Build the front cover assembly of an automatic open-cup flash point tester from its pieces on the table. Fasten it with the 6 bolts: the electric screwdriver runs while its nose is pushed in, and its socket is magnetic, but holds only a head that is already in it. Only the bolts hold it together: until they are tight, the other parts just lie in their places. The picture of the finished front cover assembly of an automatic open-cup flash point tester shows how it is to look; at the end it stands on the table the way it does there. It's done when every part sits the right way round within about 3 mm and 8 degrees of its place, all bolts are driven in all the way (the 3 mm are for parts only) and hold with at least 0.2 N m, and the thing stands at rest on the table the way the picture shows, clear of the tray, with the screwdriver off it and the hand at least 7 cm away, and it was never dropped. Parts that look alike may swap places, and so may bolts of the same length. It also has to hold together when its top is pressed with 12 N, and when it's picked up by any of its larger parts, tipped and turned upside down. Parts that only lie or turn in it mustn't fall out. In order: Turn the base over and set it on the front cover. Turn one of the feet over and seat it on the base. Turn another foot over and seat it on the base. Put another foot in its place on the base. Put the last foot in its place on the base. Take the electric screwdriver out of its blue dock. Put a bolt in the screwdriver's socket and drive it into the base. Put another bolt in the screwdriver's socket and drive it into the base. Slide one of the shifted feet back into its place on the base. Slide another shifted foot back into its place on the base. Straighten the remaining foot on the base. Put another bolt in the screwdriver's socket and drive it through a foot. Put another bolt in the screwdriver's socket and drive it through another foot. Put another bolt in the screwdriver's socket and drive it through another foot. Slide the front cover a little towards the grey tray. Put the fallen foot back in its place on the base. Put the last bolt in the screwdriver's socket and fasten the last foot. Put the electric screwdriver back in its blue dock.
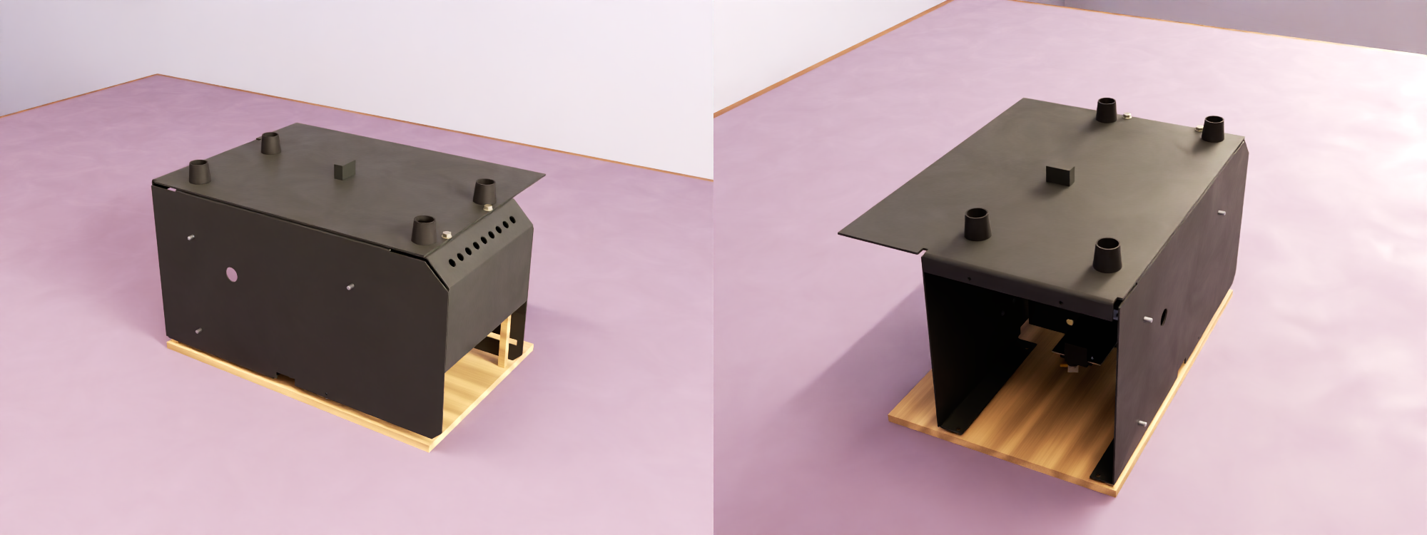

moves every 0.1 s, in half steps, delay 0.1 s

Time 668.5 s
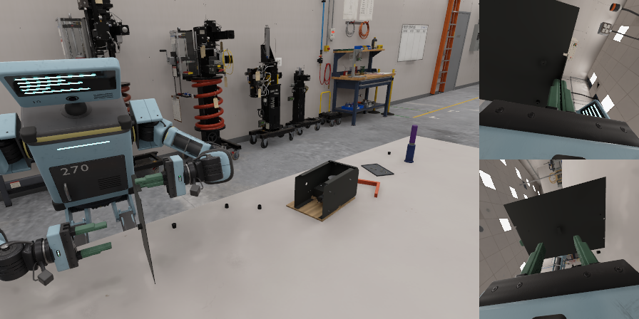C520 R408612419590500544500600501056e286604420 L426582433410499457501400500001e474601532

R509500504500500500483
R519500511
R532498517500500500490
R538498519
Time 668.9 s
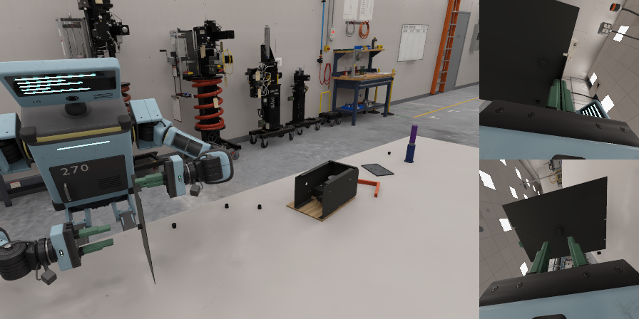C520 R410613420590500544500600501035e288604420 L426582433410499457501400500001e474601532

R542498520
R539498517
R534498518
R527500517
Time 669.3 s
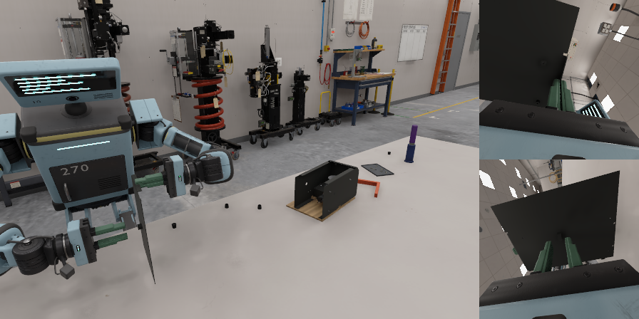C520 R419612424590500544500600501025e296604420 L426582433410499457501400500001e474601532

R522500510500500500503
R517500507
R514498507500500500494
R513498506
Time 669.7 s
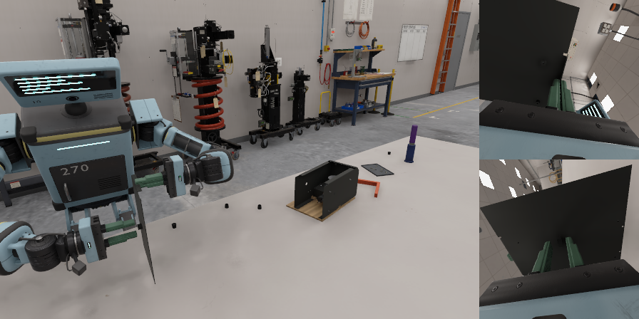C520 R424612426590500544500600501028e301605421 L426582433410499457501400500001e474601532

R509500504
R507500505
R507500505
hold
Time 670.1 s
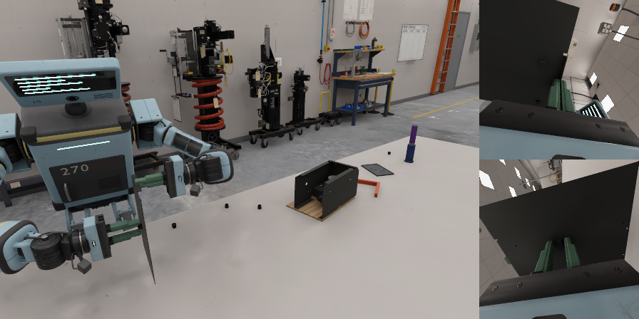C520 R427612427590500544500600501022e303605422 L426582433410499457501400500001e474601532

hold
hold
hold
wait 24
R499500502500500500478
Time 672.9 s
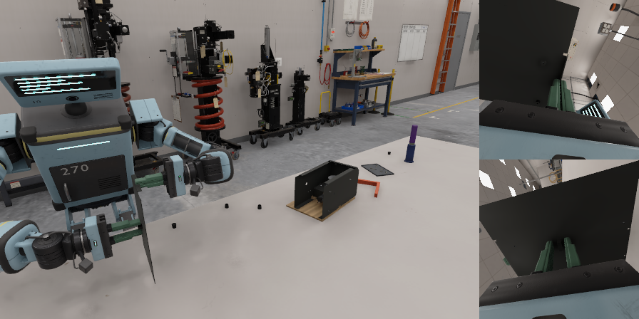C520 R427612428590500544500600501022e303605422 L426582433410499457501400500001e474601532

hold
R500500500
hold
hold
hold
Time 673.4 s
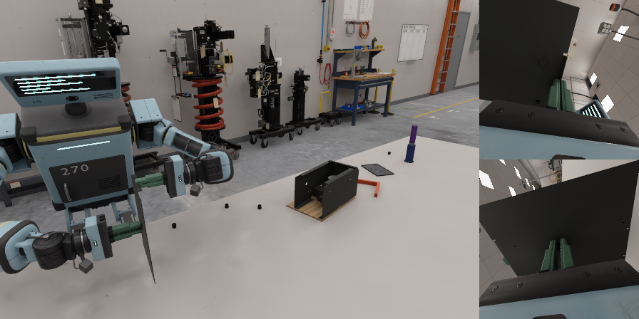C520 R427612428590500544500600501007e303605422 L426582433410499456501400500001e474601532

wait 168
L499500502500500500517
hold
hold
hold
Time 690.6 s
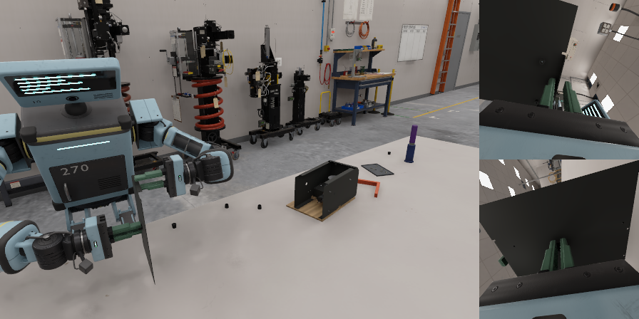C520 R427613428590501544499600501007e303605422 L426582433410499456501400500018e474601532

hold
hold
hold
hold
L500500500
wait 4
R497496501
R492498497 L503500502
R486498493 L508500503
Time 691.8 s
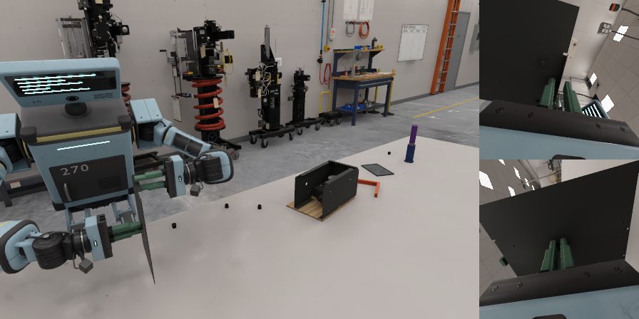C520 R427612428590501544499600501007e303605421 L426582433410499456501400500018e474601532

R476496488500500500500 L511500505
R465492483499500502500 L514498507500500500504
R455486476494500508500 L514498507498500499500
R447480471493500514500 L513500506495500497510
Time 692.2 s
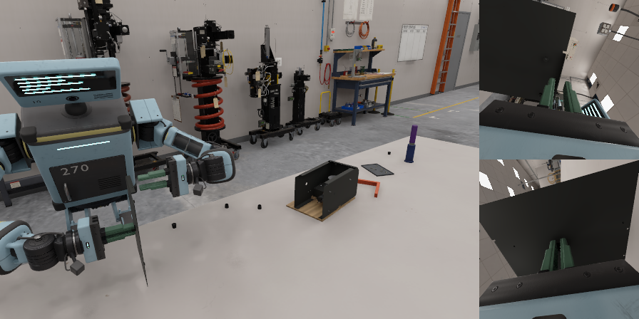C520 R423612426590501544498600500007e298604420 L428582434410499457501400500018e475601533

R441470462485498519500e451422473 L511500505490498493500
R438466460476496520500 L508500503485498487509
R441464462466494513500 L503498502480498484500
R445470467458492508500 L502498501476498481509
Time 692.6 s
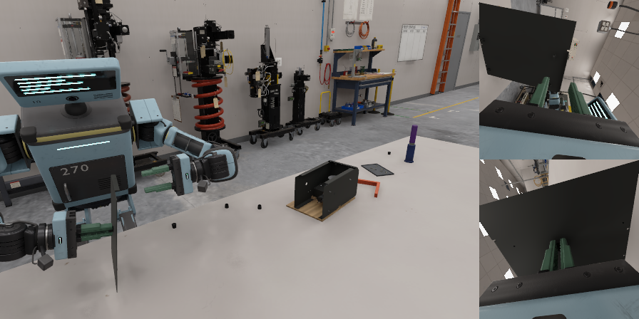C520 R410607417588520544484598488007e288588415 L431582435410501456495400507041e475601534

R451474469452488503500 L500500500475500480500e503494502
R453476470451484500500 L500496500474500482509
R455478474451480500500 L500494500474500482500
R456478472451478500500 L498494499475500480509
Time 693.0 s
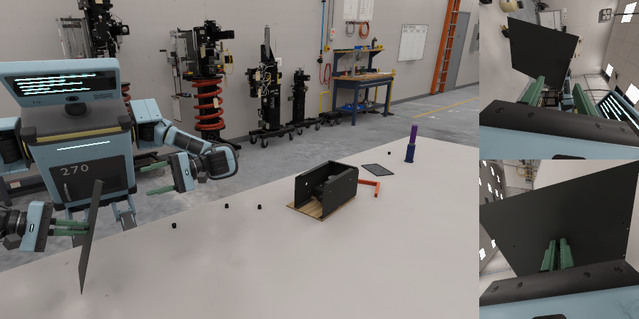C520 R400602411583537541482589457007e280576414 L431582435411505455483404523057e476600534

R459478472451476500500 L495494497475500480500
R458478469451476500500e487468501 L493494493475500480508
R460480470454474500500 L490494490475500480500
R461484473456472501500 L485494487475500480508
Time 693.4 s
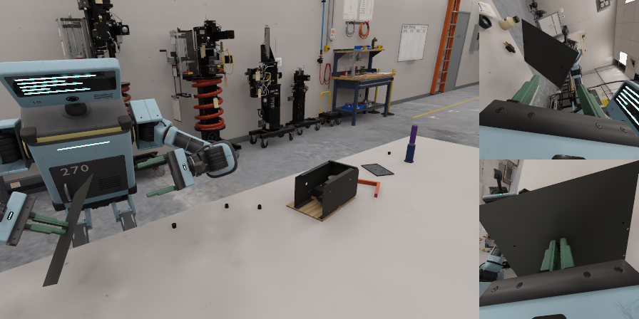C520 R389598404575555537494562422007e277569414 L430580434412509453468416543076e475600533

R464480475457470502500 L481490485476502481500
R465482476458468505500 L478494482479502481507
R465484476458466505500e503472502 L478494480479502481500
R464484478461466504500 L478496480480502484507
